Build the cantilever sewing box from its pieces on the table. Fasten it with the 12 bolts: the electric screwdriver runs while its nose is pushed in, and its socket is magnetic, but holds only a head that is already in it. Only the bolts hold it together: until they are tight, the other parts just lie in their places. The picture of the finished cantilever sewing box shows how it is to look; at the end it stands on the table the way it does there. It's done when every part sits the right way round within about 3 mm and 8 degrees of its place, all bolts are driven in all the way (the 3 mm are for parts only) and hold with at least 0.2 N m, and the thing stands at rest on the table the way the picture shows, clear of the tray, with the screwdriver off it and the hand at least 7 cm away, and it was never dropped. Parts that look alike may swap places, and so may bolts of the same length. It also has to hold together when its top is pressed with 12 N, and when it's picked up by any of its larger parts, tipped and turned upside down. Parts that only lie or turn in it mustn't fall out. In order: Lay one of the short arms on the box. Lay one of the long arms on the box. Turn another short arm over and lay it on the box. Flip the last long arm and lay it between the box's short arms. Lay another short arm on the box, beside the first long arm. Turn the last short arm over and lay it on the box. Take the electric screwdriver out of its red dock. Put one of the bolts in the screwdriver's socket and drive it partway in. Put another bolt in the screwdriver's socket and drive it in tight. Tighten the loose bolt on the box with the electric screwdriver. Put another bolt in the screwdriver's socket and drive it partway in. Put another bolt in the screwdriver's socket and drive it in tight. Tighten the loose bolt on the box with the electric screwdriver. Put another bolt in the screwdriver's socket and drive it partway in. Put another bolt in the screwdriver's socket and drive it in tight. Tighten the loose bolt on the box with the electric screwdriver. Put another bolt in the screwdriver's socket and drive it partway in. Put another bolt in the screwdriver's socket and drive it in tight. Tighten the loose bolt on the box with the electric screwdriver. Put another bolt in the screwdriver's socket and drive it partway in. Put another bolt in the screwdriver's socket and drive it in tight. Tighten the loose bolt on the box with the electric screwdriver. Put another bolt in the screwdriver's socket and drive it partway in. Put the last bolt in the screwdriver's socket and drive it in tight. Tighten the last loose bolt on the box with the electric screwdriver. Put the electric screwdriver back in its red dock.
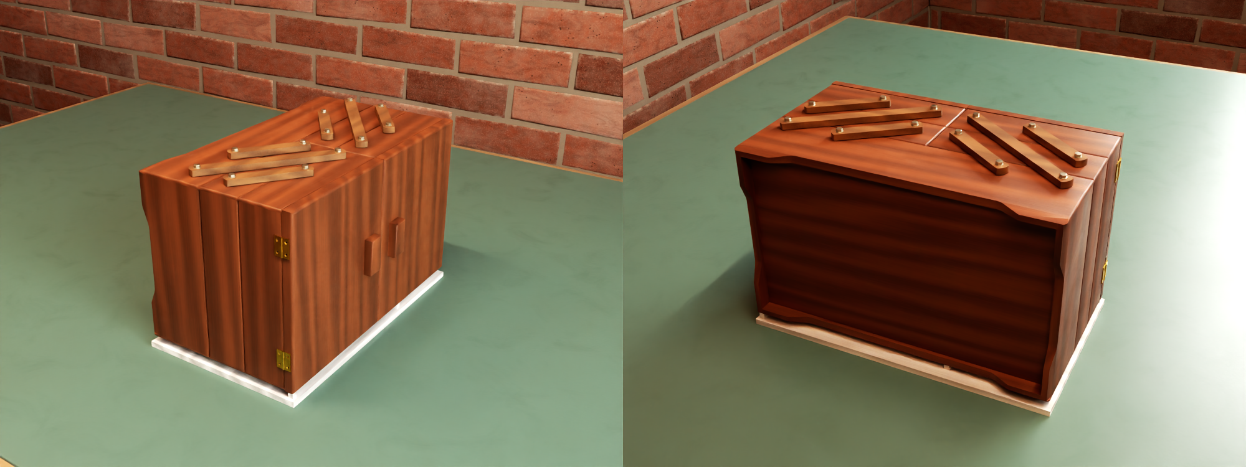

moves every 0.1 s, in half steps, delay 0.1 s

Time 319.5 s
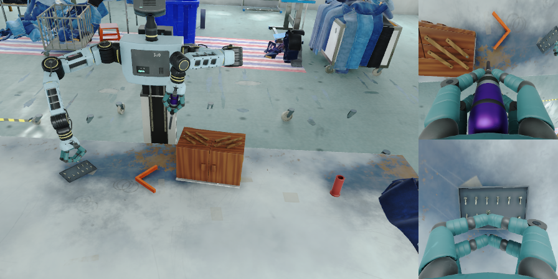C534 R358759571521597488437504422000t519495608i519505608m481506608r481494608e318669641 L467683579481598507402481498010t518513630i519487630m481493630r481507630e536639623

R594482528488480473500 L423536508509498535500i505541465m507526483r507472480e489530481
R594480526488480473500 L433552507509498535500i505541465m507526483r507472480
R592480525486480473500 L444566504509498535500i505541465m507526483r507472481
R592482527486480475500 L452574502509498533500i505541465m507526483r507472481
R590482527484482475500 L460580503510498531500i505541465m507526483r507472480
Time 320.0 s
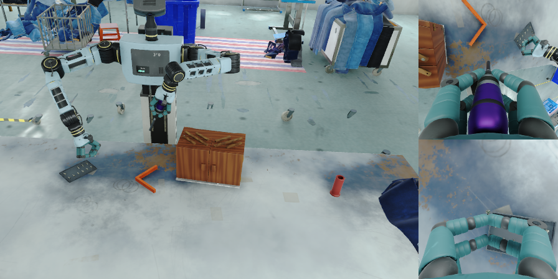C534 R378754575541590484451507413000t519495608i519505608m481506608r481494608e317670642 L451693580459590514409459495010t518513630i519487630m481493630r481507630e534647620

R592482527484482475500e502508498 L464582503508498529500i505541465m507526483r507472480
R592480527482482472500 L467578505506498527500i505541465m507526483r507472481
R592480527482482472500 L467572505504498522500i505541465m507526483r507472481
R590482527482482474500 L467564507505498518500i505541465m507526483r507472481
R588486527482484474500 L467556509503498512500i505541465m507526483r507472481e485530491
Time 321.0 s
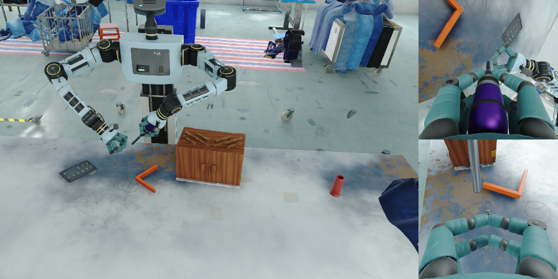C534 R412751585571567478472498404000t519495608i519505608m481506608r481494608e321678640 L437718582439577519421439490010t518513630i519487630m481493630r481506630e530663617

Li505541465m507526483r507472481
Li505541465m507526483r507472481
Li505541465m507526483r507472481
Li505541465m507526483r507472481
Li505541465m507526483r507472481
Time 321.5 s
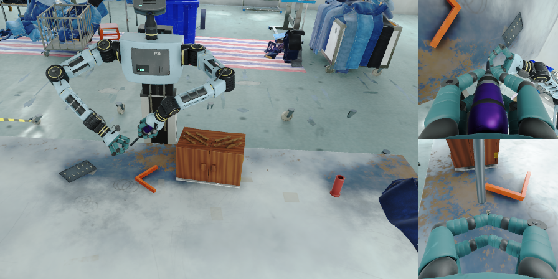C534 R413752585572565477473497404000t519495608i519505608m481506608r481494608e321679641 L435720582438577519421439490010t518513630i519487630m481493630r481506630e530663616

Li505541465m507526483r507472481
Li505541465m507526483r507472481
Li505541465m507526483r507472481
Li505541465m507526483r507472481
Ri500497498 Li505541465m507526483r507472481
Li505541465m507526483r507472481
Li505541465m507526483r507472481
Li505541465m507526483r507472481
Li505541465m507526483r507472481
Li505541465m507526483r507472481
Li505541465m507526483r507472481
Li505541465m507526483r507472481
Li505541465m507526483r507472481
Li505541465m507526483r507472481
L502498500498502500500i505541465m507526483r507472481
L498500498492510501500i505541465m507526483r507472481
L496502496486518505500i505541465m507526483r507472481
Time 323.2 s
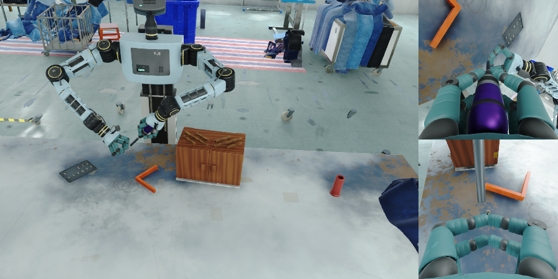C534 R413752585572565477473497404000t519495608i519505608m481506608r481494608e321679641 L435720582439577519421439491010t518513630i519487630m481493630r481506630e530663616

L494504496482522505500i505541465m507526483r507472481
L494504496482522505500i505541465m507526483r507472481
L492504497486516503500i505541465m507526483r507472481
L494504502i505541465m507526483r507472481
Li505541465m507526483r507472481
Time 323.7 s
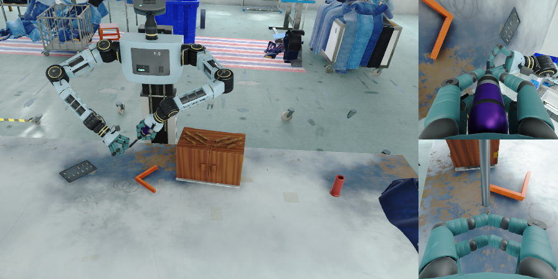C534 R413752585572565477473497404000t519495608i519505608m481506608r481494608e321679641 L434721581439577519423437509010t518513630i519487630m481493630r481506630e528665615

Li505541465m507526483r507472481
L500498502i505541465m507526483r507472481
Li505541465m507526483r507472481
Li505541465m507526483r507472481
Li505541465m507526483r507472481
Li505541465m507526483r507472481
Li505541465m507526483r507472481
Li505541465m507526483r507472481
Li505541465m507526483r507472481
Rt500503498m500495497r500505497 Li505541465m507526483r507472481
R502496502t500505496i500493495m500491494r500509494 Li505541465m507526483r507472481
R504496500t500507495i500491493m500489492r500511492 Li505541465m507526483r507472481
R504494500 Li505541465m507526483r507472481
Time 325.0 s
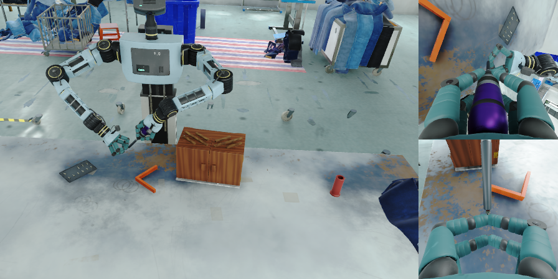C534 R413752585572565477473497404000t519495608i519505608m481505608r481495608e321679641 L433722581439577519423437510010t518513630i519487630m481493630r481506630e528665615

R506496502 Li505541465m507526483r507472481
Li505541465m507526483r507472481
R504496504i500490493 Li505541465m507526483r507472481
Li505541465m507526483r507472481
Li505541465m507526483r507472481
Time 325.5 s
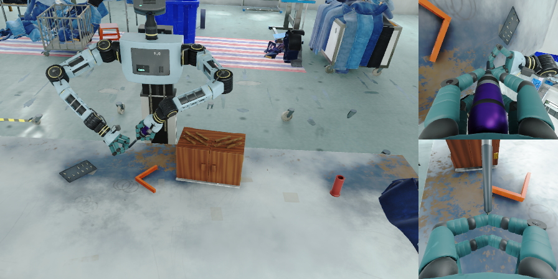C534 R414752585572565477473497404000t519496608i519505608m481505608r481495608e322679640 L433722581439577519423437510010t518513630i519487630m481493630r481506630e528665615

R500498502t500507494 Li505541465m507526483r507472481
R500496502 Li505541465m507526483r507472481
R500496500 Li505541465m507526483r507472481
R502498500 Li505541464m507525483r507472480
Li505541464m507525483r507472480
Li505541464m507525483r507472480
R502498502 Li505541465m507525483r507472481
R504498504 Li505541465m507525483r507472481
Li505541465m507525484r507472481
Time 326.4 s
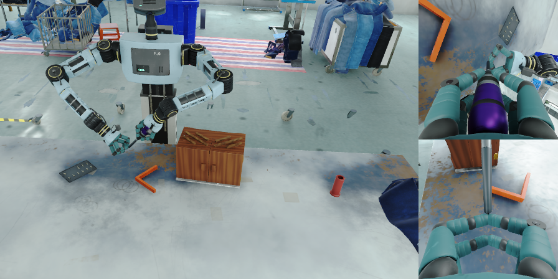C534 R414751585572566477473497404000t519496608i519504608m481505608r481495608e322679640 L433722581439577519423437510010t518513630i519487630m481493629r481506630e528665615

Li505541465m507525484r507472481
R502496502 Li505541464m507525483r507472480
Li505541464m507525483r507472480
R502496500 Li505541465m507525484r507472481
Li505541465m507525484r507472481
Li505541465m507525484r507472481
Li505541465m507525484r507472481
Li505541465m507525484r507472481
Li505541465m507525484r507472481
Li505541465m507525484r507472481
Rt500505495i500493495m500492494r500508494 Li505541465m507525484r507472481
Rt500504496i500495497m500494496r500506496 Li505541465m507525484r507472481
Rt500503497i500497498m500495497r500505497 Li505541465m507525484r507472481
R500500502t500503498i500498499m500496498r500504498 Li505541465m507525484r507472481
R498502502t500502498m500497498r500503498 Li505541465m507525484r507472481
R496504504i500499499 Li505541465m507525484r507472481
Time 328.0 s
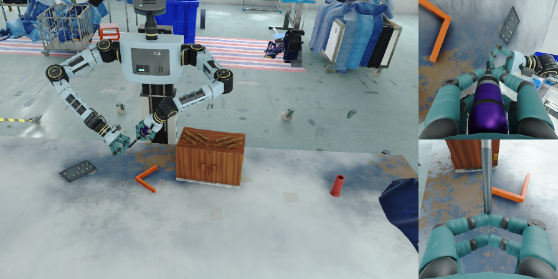C534 R414751585572565477473497404000t519495608i519505608m481506609r481494609e322679640 L434722581439577519423437510010t518513630i519487630m481493629r481506630e528665615

R496504504i500499500m500497498r500503498 Li505541464m507525483r507472480
R496506504 Li505541464m507525483r507472480
R496504504t500501499i500499500m500498498r500502498 Li505541465m507525484r507472481
Li505541465m507525484r507472481
Li505541465m507525484r507472481
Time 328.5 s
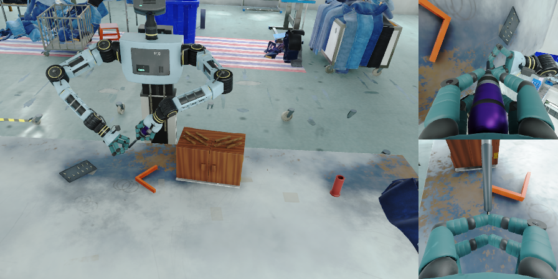C534 R413752585572565477473497404000t519495608i519505609m481506609r481494609e321679641 L433722581439577519423437510010t518513630i519487630m481493629r481506630e528665615

Li505541464m507525483r507472480
Ri500498499r500502499 Li505541464m507525483r507472480
Rm500498499 Li505541465m507525484r507472481
Li505541465m507525484r507472481
Li505541465m507525484r507472481
Ri500499499 Li505541464m507525483r507472480
Rt500501500 Li505541464m507525483r507472480
Li505541465m507525484r507472481
Li505541465m507525484r507472481
Rt500501499 Li505541465m507525484r507472481
Li505541464m507525483r507472480
Li505541464m507525483r507472480
Li505541465m507525484r507472481
Li505541465m507525484r507472481
Li505541465m507525484r507472481
R502502502 L502496502i505541464m507525483r507472480
R500504504m500499500r500501500 L508486501i505541464m507525483r507472480
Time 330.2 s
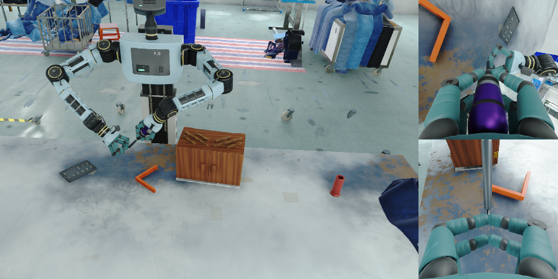C534 R413752585572565477473497404000t519495609i519505609m481506609r481494609e321679641 L433722581439577519423437510010t518513630i519487630m481493629r481506630e528665615

R496508504t500499500i500501500m500501500r500499500 L516474497i505541465m507525484r507472481
R488508501502500502500t500496500i500504500m500503500r500497500 L529456494500500498500i505541465m507525484r507472481
R478508496504502506500t500492501i500507501m500506500r500494500 L537438493498500494500i505541465m507525484r507472481
R459508491507504511500 L543414493497498486500i505541465m507525484r507472481
R437510483511506517500 L545396494496496478500i505541465m507525484r507472481
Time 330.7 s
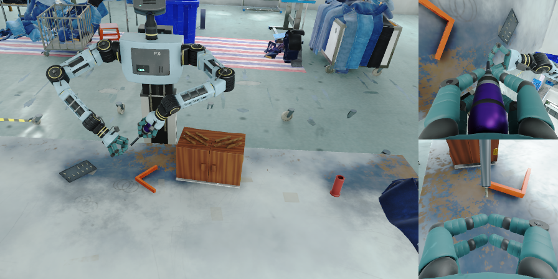C534 R411754585571567478472498404004t519490609i519510609m481510609r481490609e321679642 L438714579441578518422438510010t518513630i519487630m481493629r481506630e531660617

R414512475514508523500i500502500 L549384490496494472500i505541465m507525484r507472481
R396514468516510529500 L551380488496494470500i505541465m507525484r507472481
R386514465518514531500 L561382485496494470500i505541465m507525484r507472481e498424506
R384514465517514533500 L572390484495494467500i505541465m507525484r507472481
R384514465517516533500 L588408481495494465500i505541465m507525484r507473481
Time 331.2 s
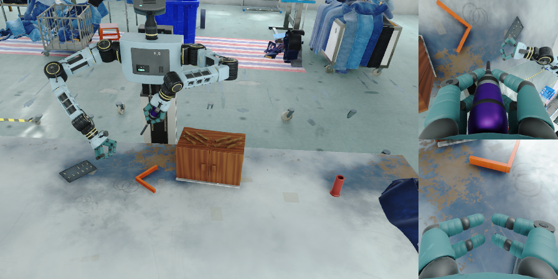C534 R391758579556580481466502406009t519487609i519513609m481513609r481487609e319674642 L449691576456589513411455508010t518513630i519487630m481493629r481506630e533645618

R382514465517516535500 L602426478493492465500i505541465m507525484r507473481
R383514463515516535500 L612448477493492467500i505541465m507525484r507473481
R381516460515516535500 L616466475493492467500i505541465m507525484r507473481
R383518461515516535500 L620480475494494469500i505541465m507525484r507473481
R382520465513518535500e519494467 L624490474494494469500i505541465m507525484r507473481
